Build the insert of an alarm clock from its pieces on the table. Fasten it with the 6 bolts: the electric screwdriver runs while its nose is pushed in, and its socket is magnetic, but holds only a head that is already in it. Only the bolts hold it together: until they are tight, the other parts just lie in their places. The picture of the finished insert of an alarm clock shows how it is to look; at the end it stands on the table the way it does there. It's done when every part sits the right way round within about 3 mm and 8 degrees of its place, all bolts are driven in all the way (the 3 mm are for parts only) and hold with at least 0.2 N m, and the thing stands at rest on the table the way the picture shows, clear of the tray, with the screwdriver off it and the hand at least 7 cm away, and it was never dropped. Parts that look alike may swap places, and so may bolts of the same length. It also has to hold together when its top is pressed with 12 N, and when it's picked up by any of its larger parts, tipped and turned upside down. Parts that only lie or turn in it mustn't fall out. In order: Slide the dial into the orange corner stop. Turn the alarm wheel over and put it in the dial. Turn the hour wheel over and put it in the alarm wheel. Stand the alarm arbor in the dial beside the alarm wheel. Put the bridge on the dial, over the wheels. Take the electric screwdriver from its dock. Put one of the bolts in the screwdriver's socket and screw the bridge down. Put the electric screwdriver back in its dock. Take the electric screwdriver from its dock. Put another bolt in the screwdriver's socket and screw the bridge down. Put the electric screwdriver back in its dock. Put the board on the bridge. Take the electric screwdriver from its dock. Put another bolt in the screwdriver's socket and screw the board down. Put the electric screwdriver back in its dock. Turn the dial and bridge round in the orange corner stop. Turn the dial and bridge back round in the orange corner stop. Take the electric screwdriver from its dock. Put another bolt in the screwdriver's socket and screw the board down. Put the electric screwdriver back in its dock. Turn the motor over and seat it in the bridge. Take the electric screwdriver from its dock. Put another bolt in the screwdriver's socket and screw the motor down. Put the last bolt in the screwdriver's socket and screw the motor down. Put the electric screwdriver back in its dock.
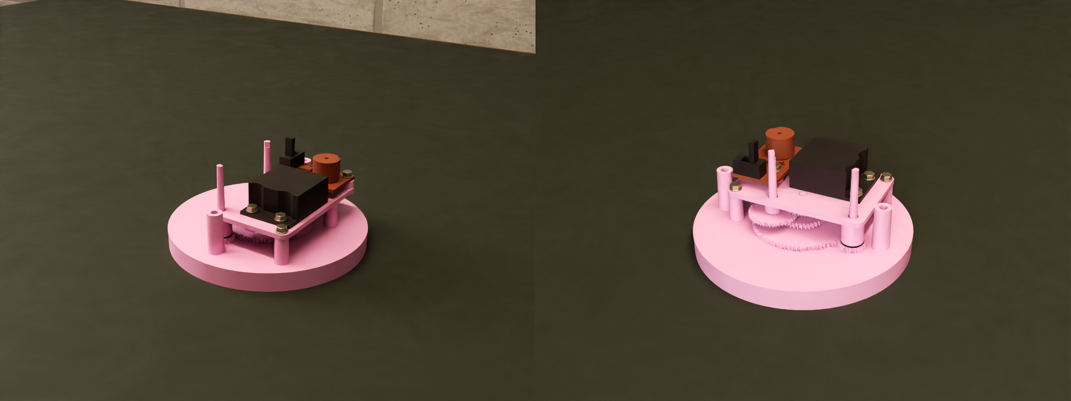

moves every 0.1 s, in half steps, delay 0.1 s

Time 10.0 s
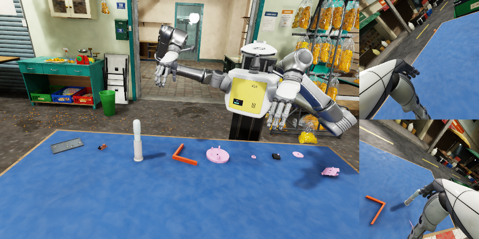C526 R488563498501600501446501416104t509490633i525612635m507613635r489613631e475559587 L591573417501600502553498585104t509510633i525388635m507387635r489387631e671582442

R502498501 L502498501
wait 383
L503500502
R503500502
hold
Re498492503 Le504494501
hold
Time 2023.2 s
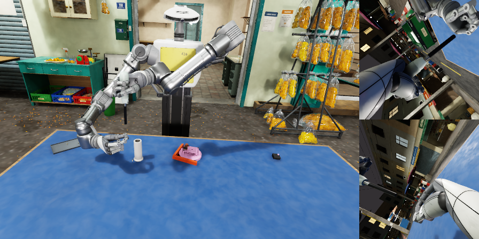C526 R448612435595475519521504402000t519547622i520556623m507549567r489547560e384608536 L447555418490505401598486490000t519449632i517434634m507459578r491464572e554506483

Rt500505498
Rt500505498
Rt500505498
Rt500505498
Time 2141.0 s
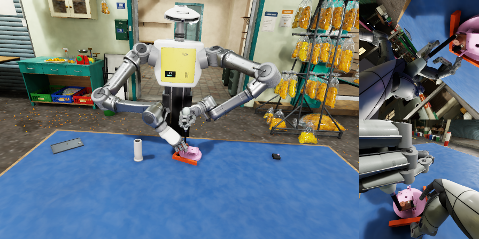C526 R505641469528585544568515428043t512511631i516592632m506547580r489543571e397595511 L511607465491508401597480489000t519449632i517434634m507459578r490464572e609548495

hold
hold
hold
hold
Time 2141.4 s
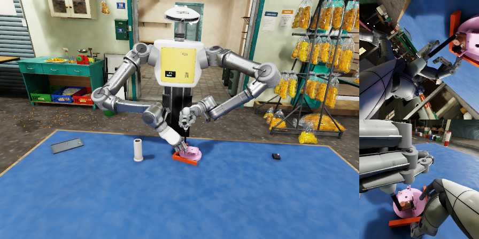C526 R505641469528585544568515428043t512511631i516592632m506547580r489543571e397595511 L511607465491508401597480489000t519449632i517434634m507459578r490464572e609548495

hold
hold
hold
hold
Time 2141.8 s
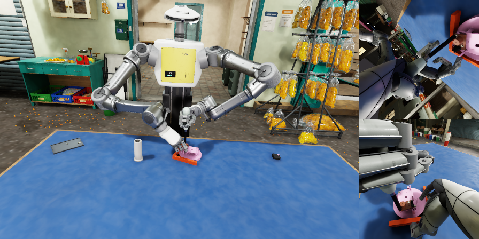C526 R505641469528585544568515428043t512511631i516592632m506547580r489543571e397595511 L511607465491508401597480489000t519449632i517434634m507459578r490464572e609548495

hold
hold
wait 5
L499500502
L499504502
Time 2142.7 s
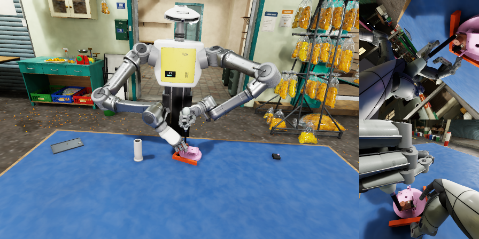C526 R505641469528585544568515428043t512511631i516592632m506547580r489543571e397595511 L511607465491508401597480489000t519449632i517434634m507459578r490464572e609548495

L500506500
L502506501
L502506501
L500508503
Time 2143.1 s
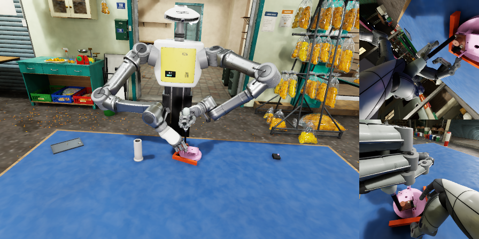C526 R505641469528585544568515428043t512511631i516592632m506547580r489543571e397595511 L511608465491508401598481489000t519449632i517434634m507459578r490464572e610548495

hold
hold
L500504503
hold
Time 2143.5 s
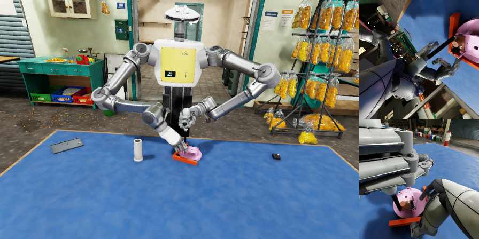C526 R505641469528585544568515428043t512511631i516592632m506547580r489543571e397595511 L511609465491509401598481489000t519449632i517434634m507459578r490464572e610548495

hold
hold
hold
hold
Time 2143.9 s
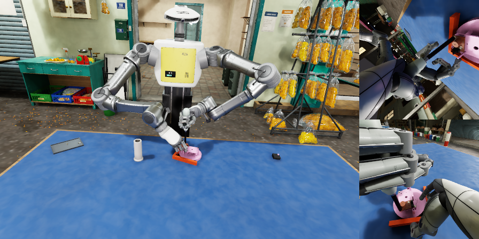C526 R505641469528585544568515428043t512511631i516592632m506547580r489543571e397595511 L511609465491509401598481489000t519449632i517434634m507459578r490464572e610549495

hold
L500506503
hold
L502504501
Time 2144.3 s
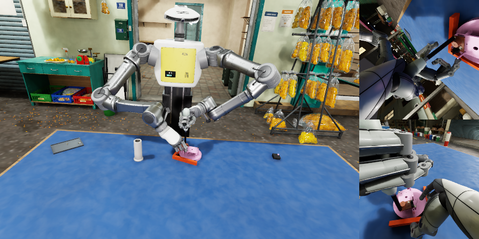C526 R505641469528585544568515428043t512511631i516592632m506547580r489543571e397595511 L511609465491509401598481489000t519449632i517434634m507459578r490464572e610549495

Li500501500
hold
hold
L500506503
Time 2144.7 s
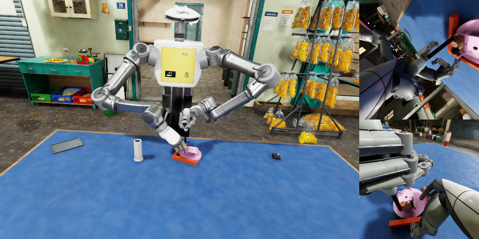C526 R505641469528585544568515428043t512511631i516592632m506547580r489543571e397595511 L511609465491509401598481489000t519449633i517434634m507459578r490464572e610549495

hold
L500506503t500499500
L500506503t500499500
Lt500499500
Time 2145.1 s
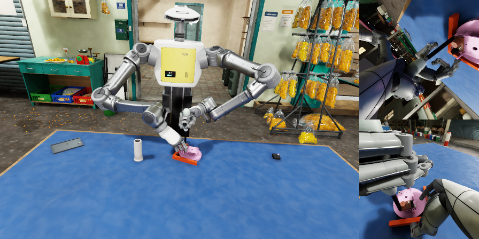C526 R505641469528585544568515428043t512511631i516592632m506547580r489543571e397595511 L511609465491509401598481489000t519449633i517434634m507459578r490464572e610549495

L500508503t500499499i500502500
Lt500499499
L500510503
Lt499499500
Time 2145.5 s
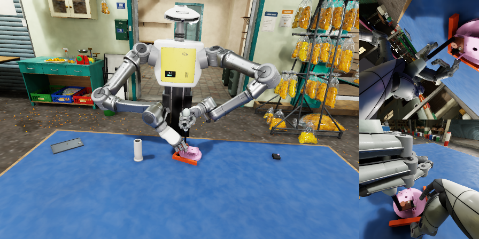C526 R505641469528585544568515428043t512511631i516592632m506547580r489543571e397595511 L511610465491509401598481489000t519449632i517435634m507459578r490464572e610549495

L500510503
Lt500498500
L502510501t500498499
Lt500498499
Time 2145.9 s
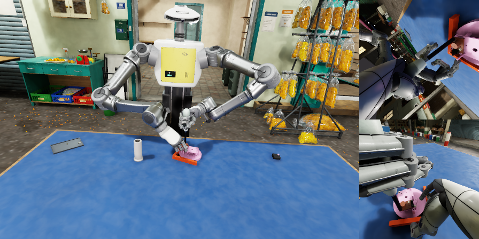C526 R505641469528585544568515428043t512511631i516592632m506547580r489543571e397595511 L511610465491510401598481489000t519449633i517435634m507460578r490464572e610549495

L500510503t500498499i500502499
Lt500498500
Lt500498500
L502510504t500498500i500502500
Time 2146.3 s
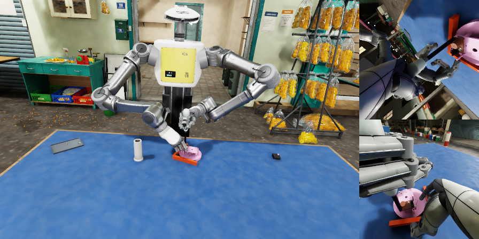C526 R505641469528585544568515428043t512511631i516592632m506547580r489543571e397595511 L511610465491510401598481489000t519449633i517435634m507460578r490464572e610549495

Lt500498499
Lt500498499
Lt500497499i500503499
Lt499498499
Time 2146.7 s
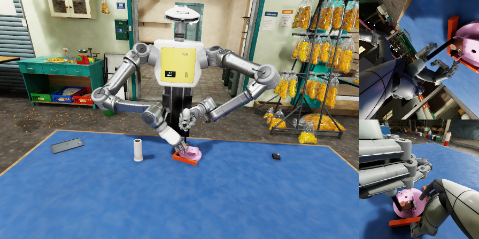C526 R505641469528585544568515428043t512511631i516592632m506547580r489543571e397595511 L511611466491510401598481490000t519449633i517435634m507460577r490465569e610550495

Lt500498499
Lt500498499
Lt500498500
L500506500t500498500
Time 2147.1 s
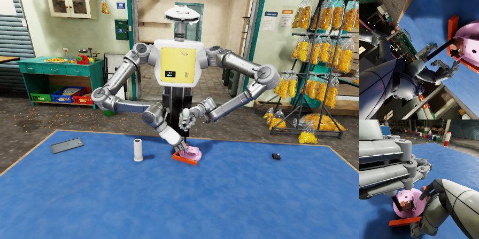C526 R505641469528585544568515428043t512511631i516592632m506547580r489543571e397595511 L511611466491510401598481489000t519449633i517435634m507459577r490464570e609550495

Lt500498499
Lt500497499
L503504500t500497499
L504500501t500498499
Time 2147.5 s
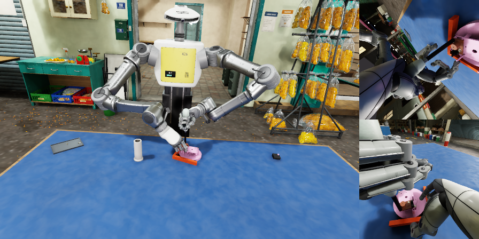C526 R505641469528585544568515428043t512511631i516592632m506547580r489543571e397595511 L510611466491510401598481489000t519449633i517435634m507459577r490464570e609550495

L503496502t500498499
L502494501t500498499
L502492501496496499500t500498499
L503494500496490499500t500498500e489508495
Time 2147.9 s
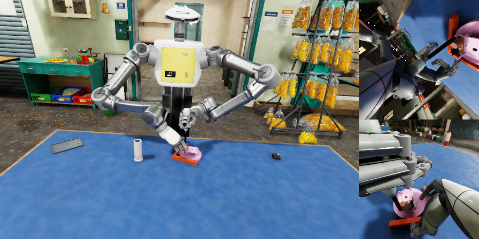C526 R505641469528585544568515428043t512511631i516592632m506547580r489543571e397595511 L511609466491509401598481490000t519449633i517435634m507459577r490464570e610549495

L504494501496486499500
L505494503497486500500t500498499
L502496504498490499500t500497499
Lt500497499
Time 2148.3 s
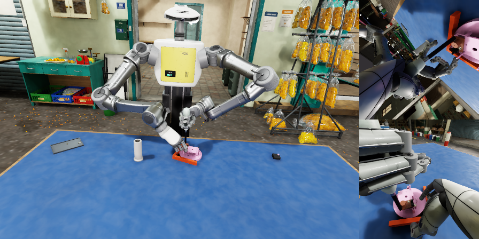C526 R505641469528585544568515428043t512511631i516592632m506547580r489543571e397594511 L512609465500508400598481499000t519449633i517435634m507459577r490464571e608552495

L497498500500504500500t500498499
L497498500500510500500t500498499
L497498500500508500500t500498499
Lt500498499
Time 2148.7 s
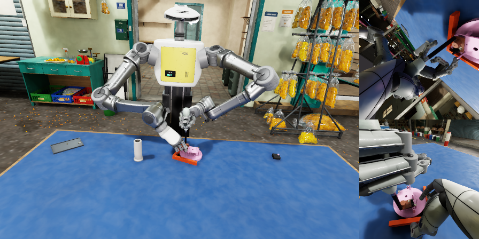C526 R505641469528585544568515428043t512511631i516592632m506547580r489543571e397594511 L512609465497507400598481496000t519449633i517435634m507459577r490464571e609552495

Lt500498499
Lt500498499
Lt500498500
Lt500498500
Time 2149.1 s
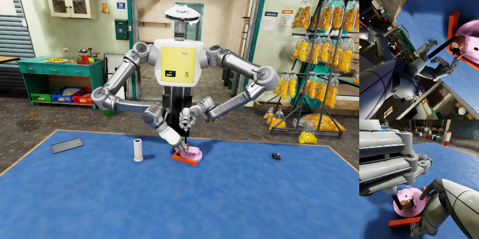C526 R505641469528585544568515428043t512511631i516592632m506547580r489543571e397594511 L512609465497508400598481495000t519449632i517435634m507459577r490464571e609551495

hold
Lt500497499
Lt500497499
Lt500497499
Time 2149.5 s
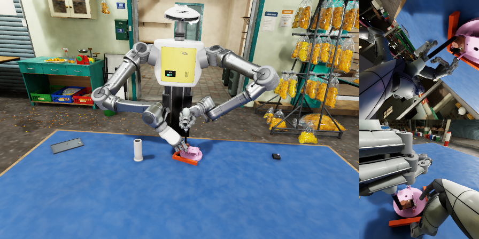C526 R505641469528585544568515428043t512511631i516592632m506547580r489543571e397594511 L512609465497508400598481495000t519449633i517435634m507459577r490464571e609551495

Lt500498499
Lt500498499
Lt500498499
Lt500498499
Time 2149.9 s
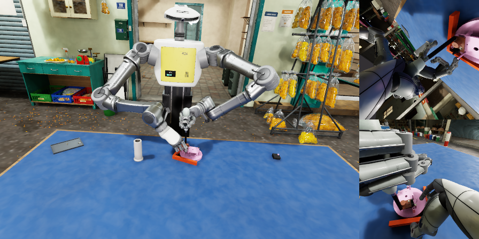C526 R505641469528585544568515428043t512511631i516592632m506547580r489543571e397594511 L512609465497508400598481495000t519449633i517435634m507459577r490464571e609551495

Lt500498499
Lt500498499
Lt500498499
hold
Lt500498500
Lt500498500
hold
Lt500497499
Lt500497499
Lt500497499
Lt500498499
Lt500498499
Lt500498499
Lt500498499
Lt500498499
Lt500498499
Lt500498499
hold
Lt500498500
Lt500498500
hold
Lt500497499
Lt500497499
Lt500497499
Lt500497499
Lt500498499
Lt500498499
Lt500498499
Lt500498499
Lt500498499
Lt500498499
Lt500498499
hold
Lt500498500
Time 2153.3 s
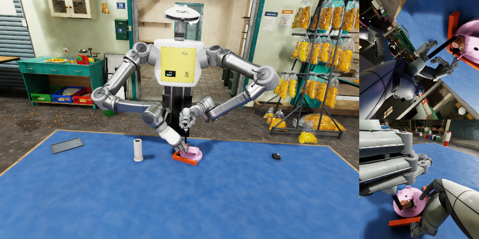C526 R505641469528585544568515428043t512511631i516592632m506547580r489543571e397594511 L512609465497508400598481495000t519449633i517435634m507459577r490464571e609551495

Lt500498500
hold
Lt500497499
Lt500497499
Lt500497499
Lt500497499
Lt500497499
Lt500497499
Lt500498499
Lt500498499
Lt500498499
Lt500498499
Lt500498499
Lt500498499
Lt500498499
hold
Lt500498500
Lt500498500
hold
Lt500497499
Lt500497499
Lt500497499
Lt500497499
Lt500497499
Lt500497499
Lt500497499
Lt500498499
Lt500498499
Lt500498499
Lt500497499
Lt500497499
Lt500498499
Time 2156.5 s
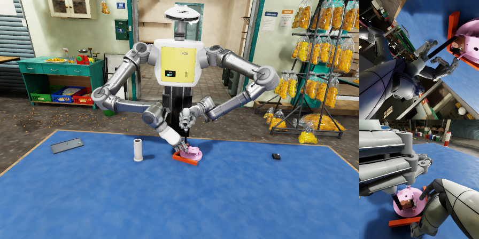C526 R505641469528585544568515428043t512511631i516592632m506547580r489543571e397594511 L512609465497508400598481495000t519449633i517435634m507459577r490464571e609551495

Lt500498499
Lt500498499
Lt500498499
hold
Lt500498500
Lt500498500
Lt500497499
Lt500497499
Lt500497499
Lt500498499
Lt500498499
Lt500498499
Lt500498499
Lt500498499
Lt500498499
hold
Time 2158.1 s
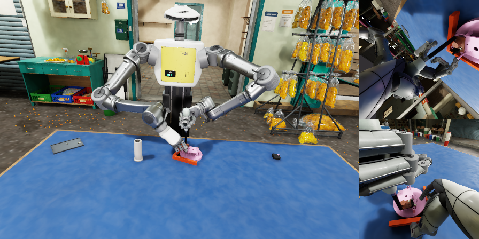C526 R505641469528585544568515428043t512511631i516592632m506547580r489543571e397594511 L512609465497508400598481495000t519449633i517435634m507459577r490464571e609551495

Lt500498500
Lt500498500
hold
Lt500497499
Lt500497499
Lt500497499
Lt500497499
Lt500497499
Lt500497499
Lt500497499
Lt500497499
Lt500497499
Lt500497499
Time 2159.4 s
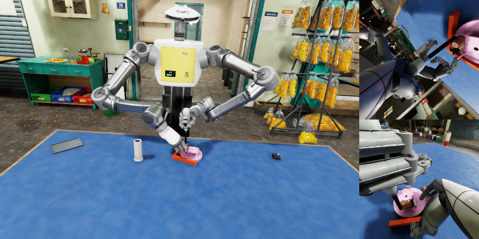C526 R505641469528585544568515428043t512511631i516592632m506547580r489543571e397594511 L512609465497508400598481495000t519449633i517435634m507459577r490464571e609551495

Lt500497499
Lt500497499
Lt500497499
Lt500497499
Lt500497499
Lt500497499
Lt500497499
Lt500497499
Lt500498499
Lt500498499
Lt500498499
Lt500497499
Lt500497499
Lt500498499
Lt500498499
Lt500498499
Lt500498499
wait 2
Lt500498500
Lt500498500
hold
Lt500497499
Lt500497499
Lt500497499
Lt500497499
Lt500497499
Lt500497499
Lt500497499
Lt500497499
Lt500497499
Lt500497499
Lt500497499
Lt500497499
Lt500498499
Lt500498499
Lt500498499
Lt500497499
Lt500497499
Lt500498499
Lt500498499
Lt500498499
Lt500498499
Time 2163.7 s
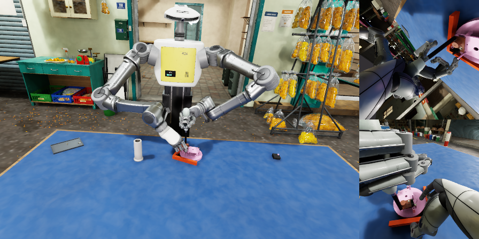C526 R505641469528585544568515428043t512511631i516592632m506547580r489543571e397594511 L512609465497508400598481495000t519449633i517435634m507459577r490464571e609551495

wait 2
Lt500498500
Lt500498500
hold
Lt500497499
Lt500497499
Lt500497499
Lt500497499
Lt500497499
Lt500497499
R500502503 Lt500497499
R502508504499500502500 Lt500497499
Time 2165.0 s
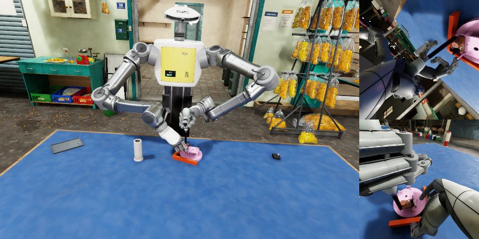C526 R505641469528585544568515428043t512511631i516592632m506547580r489543571e397594511 L512609465497508400598481495000t519449633i517435634m507459577r490464571e609551495

R505514503 Lt500497499
R505518503 Lt500497499
R504518501 Lt500497499
R503518500 Lt500497499
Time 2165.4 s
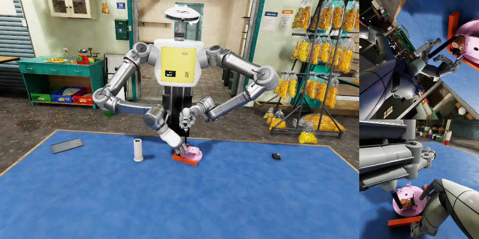C526 R506645470528585544568515428043t512511631i516592632m506547580r489543571e398596511 L512609465497508400598481495000t519449633i517435634m507459577r490464571e609551495

R500516500 Lt500497499
R500514500 Lt500497499
R500510503 Lt500498499
R499512504 Lt500498499
